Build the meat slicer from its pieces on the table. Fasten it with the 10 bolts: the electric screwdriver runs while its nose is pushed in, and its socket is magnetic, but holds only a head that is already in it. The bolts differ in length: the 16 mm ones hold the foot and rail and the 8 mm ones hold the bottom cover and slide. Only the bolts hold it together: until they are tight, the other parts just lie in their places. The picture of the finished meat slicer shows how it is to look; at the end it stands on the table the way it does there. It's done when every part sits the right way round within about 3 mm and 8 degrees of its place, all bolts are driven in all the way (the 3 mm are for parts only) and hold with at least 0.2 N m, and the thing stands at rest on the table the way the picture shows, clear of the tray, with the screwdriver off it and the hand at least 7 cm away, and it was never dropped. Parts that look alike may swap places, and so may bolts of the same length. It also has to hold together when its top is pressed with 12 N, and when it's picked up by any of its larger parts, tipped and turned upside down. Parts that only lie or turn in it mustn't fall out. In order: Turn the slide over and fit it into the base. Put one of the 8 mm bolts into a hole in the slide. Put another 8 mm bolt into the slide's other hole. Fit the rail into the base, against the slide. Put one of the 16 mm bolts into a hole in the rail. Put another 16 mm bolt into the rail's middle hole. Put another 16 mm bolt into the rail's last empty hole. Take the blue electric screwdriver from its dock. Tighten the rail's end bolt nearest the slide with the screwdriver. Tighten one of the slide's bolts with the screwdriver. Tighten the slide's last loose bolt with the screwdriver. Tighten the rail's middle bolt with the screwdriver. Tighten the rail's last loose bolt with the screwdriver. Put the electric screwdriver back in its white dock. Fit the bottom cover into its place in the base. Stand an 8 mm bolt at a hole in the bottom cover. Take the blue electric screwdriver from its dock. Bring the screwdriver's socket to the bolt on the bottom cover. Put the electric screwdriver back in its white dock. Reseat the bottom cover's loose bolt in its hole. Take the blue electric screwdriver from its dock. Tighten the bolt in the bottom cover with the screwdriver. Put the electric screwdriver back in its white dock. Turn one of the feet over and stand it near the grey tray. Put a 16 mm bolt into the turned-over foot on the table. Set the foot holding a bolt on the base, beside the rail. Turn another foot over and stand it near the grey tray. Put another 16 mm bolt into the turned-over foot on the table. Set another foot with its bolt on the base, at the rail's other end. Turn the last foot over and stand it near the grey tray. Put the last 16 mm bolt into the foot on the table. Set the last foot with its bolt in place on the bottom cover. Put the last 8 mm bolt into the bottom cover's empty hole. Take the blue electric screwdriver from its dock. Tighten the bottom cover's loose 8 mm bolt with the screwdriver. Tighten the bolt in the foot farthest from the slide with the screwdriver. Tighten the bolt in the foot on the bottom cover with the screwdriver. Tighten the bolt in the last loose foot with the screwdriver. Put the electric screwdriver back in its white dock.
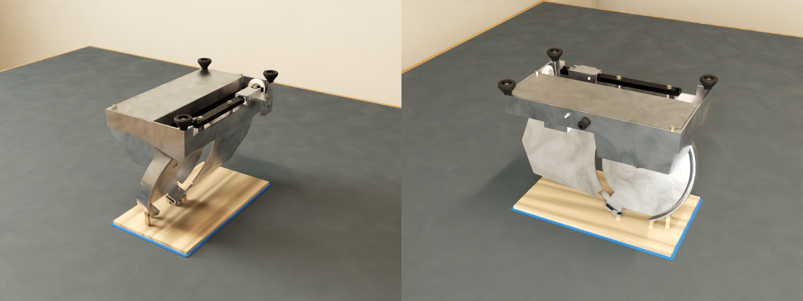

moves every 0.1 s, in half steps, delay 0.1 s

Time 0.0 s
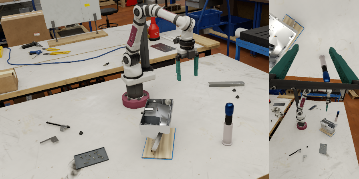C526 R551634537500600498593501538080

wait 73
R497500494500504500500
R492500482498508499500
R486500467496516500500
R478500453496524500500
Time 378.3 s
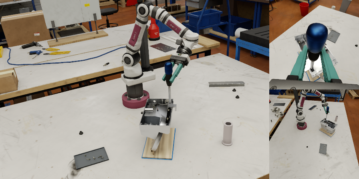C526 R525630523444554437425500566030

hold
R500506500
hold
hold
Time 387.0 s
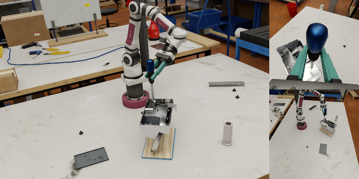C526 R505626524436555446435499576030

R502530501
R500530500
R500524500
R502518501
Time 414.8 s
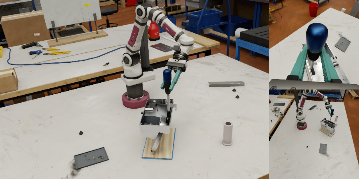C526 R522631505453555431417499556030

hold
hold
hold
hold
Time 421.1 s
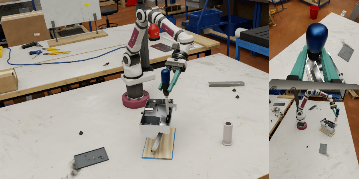C526 R519625488453554431417499556030

R502518501
R499510502
R499506502
hold
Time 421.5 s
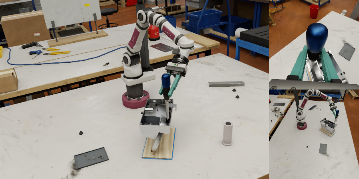C526 R519628488453554431417499556030

R499504502
hold
hold
hold
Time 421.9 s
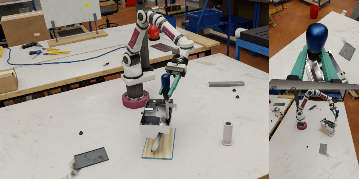C526 R519628488453554430417500556030

hold
hold
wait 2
R500506500
hold
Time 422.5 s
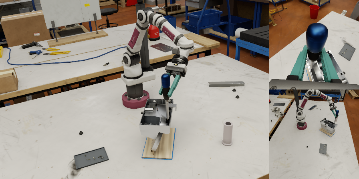C526 R519629488453554430417499556030

R500506500
R499506502
R499508502
hold
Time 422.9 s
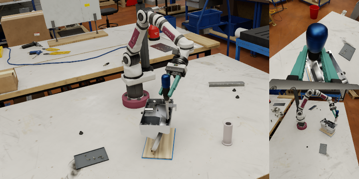C526 R519629488453554430417499556030

hold
R499506502
hold
R500508500
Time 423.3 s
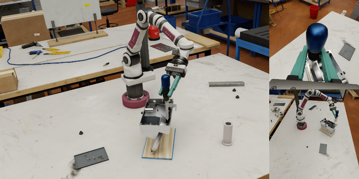C526 R519629488453554430417499556030

hold
hold
hold
R500506500
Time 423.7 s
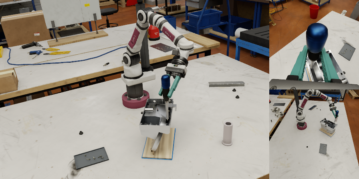C526 R519630488453554430417499556030

hold
R500506500
hold
hold
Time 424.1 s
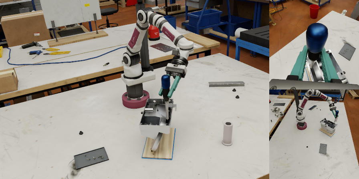C526 R519630488453554430417499555030

hold
hold
hold
R500506500
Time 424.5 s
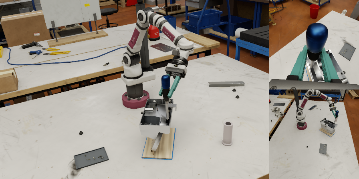C526 R519630488453554430417499555030

hold
hold
R498506499
R498508499
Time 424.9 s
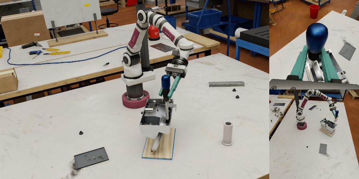C526 R519630488453554430417499555030

hold
hold
R500506500
hold
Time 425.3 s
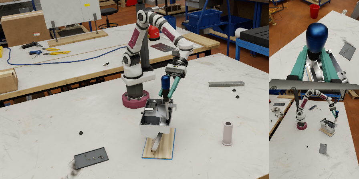C526 R519630488453554430417499555030

R500508500
hold
hold
hold
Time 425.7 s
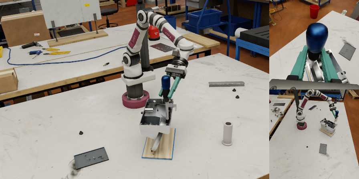C526 R519631488453554430417499555030

hold
hold
R500508500
hold
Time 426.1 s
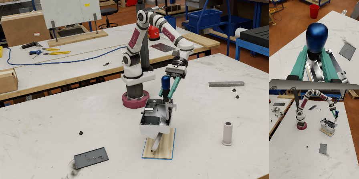C526 R519631488453554430417499555030

hold
hold
hold
hold
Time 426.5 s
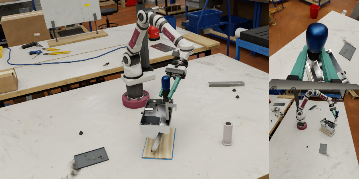C526 R519631488453554430417499555030

R500508500501500498500
hold
hold
hold
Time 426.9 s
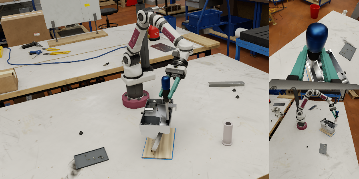C526 R519631488453554430416499555030

hold
hold
hold
R500508500
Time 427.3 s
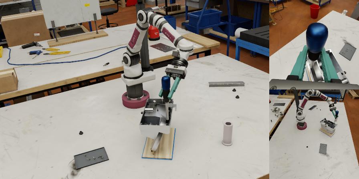C526 R519631488453554430416499555030

R500508500
hold
hold
hold
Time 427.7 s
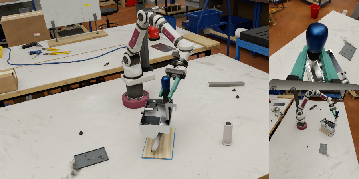C526 R519631488453554430416499555030

hold
hold
hold
R500508500
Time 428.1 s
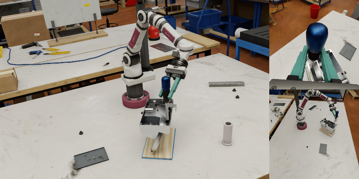C526 R519631488453554430416499555030

hold
hold
hold
hold
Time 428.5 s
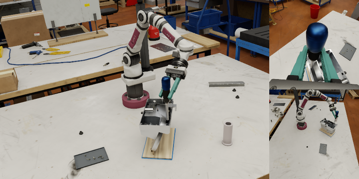C526 R519631488453554430416499555029

hold
hold
hold
hold
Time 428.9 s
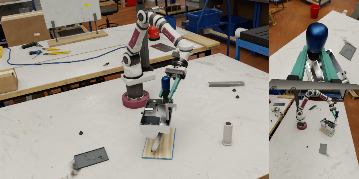C526 R519631488453554430417499555029

hold
hold
hold
hold
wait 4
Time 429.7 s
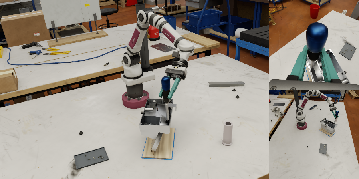C526 R519631488453554430417499555029

hold
hold
hold
hold
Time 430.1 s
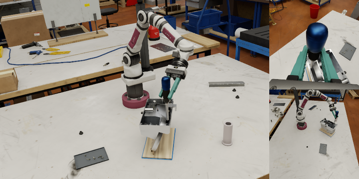C526 R519631488453554430417499555029

hold
R500504500
R500500500
R500494500
R502486501
R511474497499498497500
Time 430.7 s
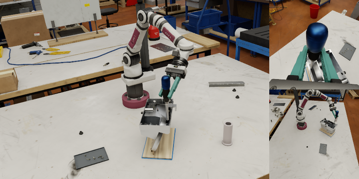C526 R519630488453554430417499555029

R523462495497494496500
R542460491495490497500
R560462487493488496500
R579472484494484494500
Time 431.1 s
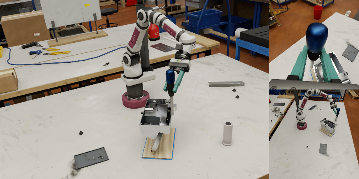C526 R526623487458554427414502551029

R592482487494478494500
R598494492495476497500
R599508498497476501500
R600520505501476503500
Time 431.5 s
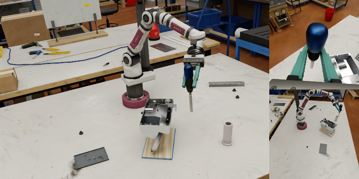C526 R548621485472552419407505536029

R599528511503476504500
R595532518503476504500
R593536522503476504500
R590536523503476504500
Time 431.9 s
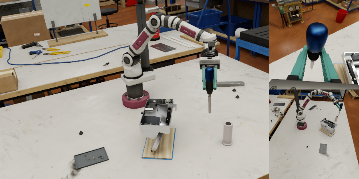C526 R569628489484553417402502520029

R587536525503478504500
R576538524503480504500
R562540520502484501500
R542540514500488500500
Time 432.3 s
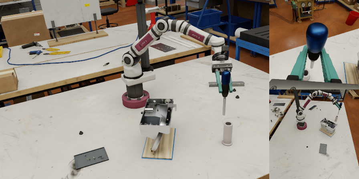C526 R585636494494554416400499506029

R526536507500492500500
R512530502
R504520502
R500510500
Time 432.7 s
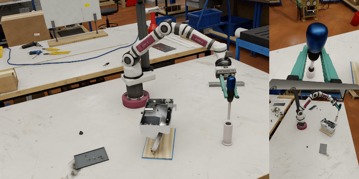C526 R589642495497554416400499503029

hold
R500500500
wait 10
R500502500
R500506500
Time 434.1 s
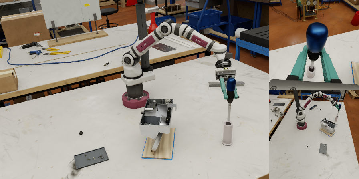C526 R589643495497554416400499503029

R500512500
R500518500
R500526500
R499534502
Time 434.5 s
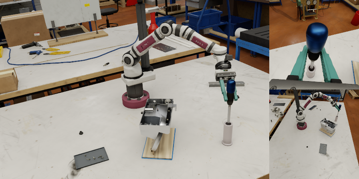C526 R589646494497554416400499503029

R499546502
R500556500
R500562500
R500562500
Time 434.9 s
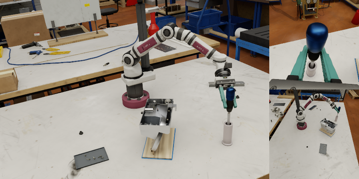C526 R589656494497554416400499503029

R501556503
R501546503
R500536500
R500526500
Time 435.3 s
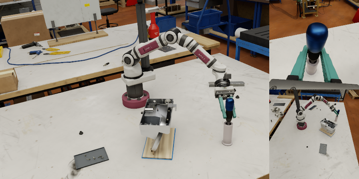C526 R589669495497554416400499503029

R500516500
R500510500
R499506502
R501504503503500499500
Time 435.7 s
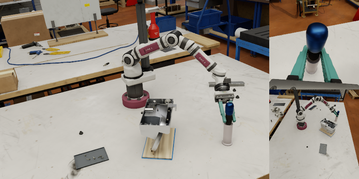C526 R589672494497554416400499503029

hold
hold
hold
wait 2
R501504503500500500521
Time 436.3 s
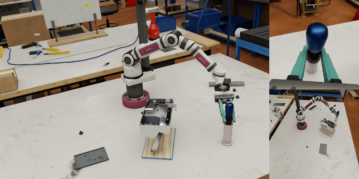C526 R589672494497555416400499503029

hold
hold
hold
hold
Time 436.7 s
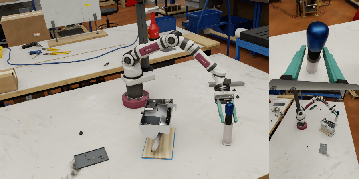C526 R589673495497554416400499503050

hold
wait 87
R500498504
R501494510
R502488517
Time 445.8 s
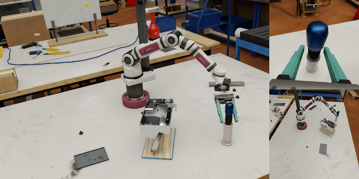C526 R589673495497554416400499503050

R501482528
R502474538
R503466545
R505462553501502498500
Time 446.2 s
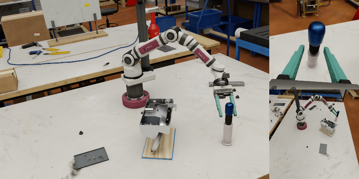C526 R589668502497554416400499503050

R508464555503504495500
R517474555506506489500
R525486555507510483500
R532500554508516477500
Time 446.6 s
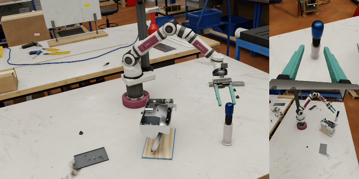C526 R593661516499557418401507507050

R537512553508518473500
R541518555510518469500
R541518557513518468500
R541520559514518471500
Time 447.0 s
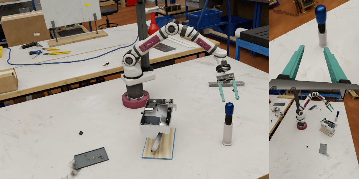C526 R600663526500562422405525520050

R540520561514520471500
R540520563514520471500
R540522568515520472500
R539522570517520473500
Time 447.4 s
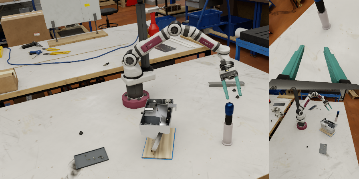C526 R609668540503569428417542537050

R537520573517520473523
R537520578517520473500
R536518579519520474500
R535520581521520475500
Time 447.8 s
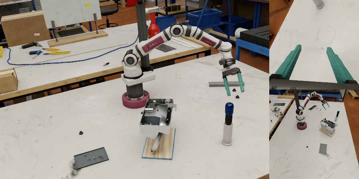C526 R617672556507577436434551555073

R534520583520522477500
R532518586522522478500
R530518590523522479500
R528518593523522479500
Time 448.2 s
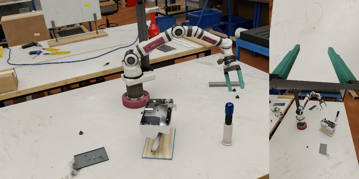C526 R625676577511585449456551574073

R527516595524522481500
R525516599526522482500
R523514599525522484500
R518514604527522485500
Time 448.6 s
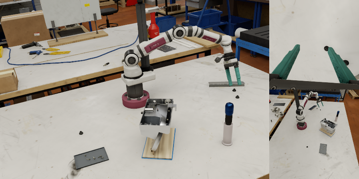C526 R630679596515590460474543587073

R516512607527524488500
R513508608528522490500
R511508609528522490500
R508506610528522490500
